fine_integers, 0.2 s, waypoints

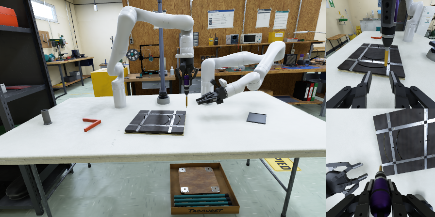R 339 149 227, 1 0 -100, -33 -95 0, 31. L 358 229 117, 1 -94 -33, -100 -1 1, 40. Camera 1373 41 430, -94 -3 -33, -2 100 -4
33922,14877,22694,30973,-5207,151,3084,35769,22921,11663,14635,-14467,10289,4005

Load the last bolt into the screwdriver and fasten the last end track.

32715,12218,21075,30962,-5197,95,2109,35975,23570,14460,15935,-15887,9122,4006
